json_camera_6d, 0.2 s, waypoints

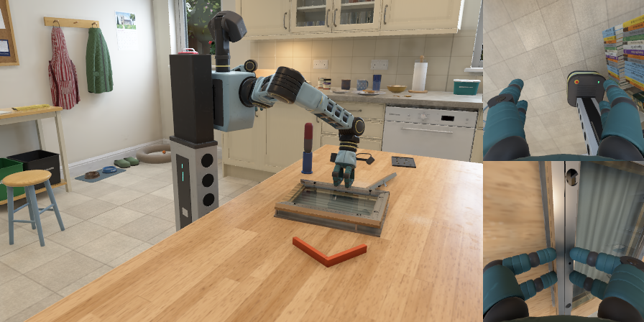R 339 99 1253, -18 98 -9, -41 -16 -90, 14, tips 19 -15 107, 19 15 108, -19 15 108, -19 -15 108. L 53 -295 2028, 1 96 28, 62 21 -76, 112, tips 19 66 131, 19 -66 131, -19 -66 131, -19 66 131. Base. Camera 485, -1 -96 -28
{"right": {"position": [0.339, 0.099, 1.253], "rotation": [0.896, 0.125, -0.426, -0.406, -0.155, -0.900], "gripper": 0.014, "thumb": [0.019, -0.015, 0.107], "index": [0.019, 0.015, 0.108], "middle": [-0.019, 0.015, 0.108], "ring": [-0.019, -0.015, 0.108]}, "left": {"position": [0.053, -0.295, 2.028], "rotation": [0.788, -0.179, 0.589, 0.616, 0.214, -0.759], "gripper": 0.112, "thumb": [0.019, 0.066, 0.131], "index": [0.019, -0.066, 0.131], "middle": [-0.019, -0.066, 0.131], "ring": [-0.019, 0.066, 0.131]}, "base": [0.000, 0.000, 0.000]}

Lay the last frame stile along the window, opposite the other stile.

{"right": {"position": [0.337, 0.098, 1.254], "rotation": [0.892, 0.137, -0.431, -0.408, -0.165, -0.898], "gripper": 0.001, "thumb": [0.019, -0.012, 0.106], "index": [0.019, 0.008, 0.103], "middle": [-0.019, 0.003, 0.098], "ring": [-0.019, -0.008, 0.104]}, "left": {"position": [0.053, -0.295, 2.028], "rotation": [0.788, -0.180, 0.589, 0.616, 0.214, -0.759], "gripper": 0.112, "thumb": [0.019, 0.066, 0.131], "index": [0.019, -0.066, 0.131], "middle": [-0.019, -0.066, 0.131], "ring": [-0.019, 0.066, 0.131]}, "base": [0.000, 0.000, 0.000]}
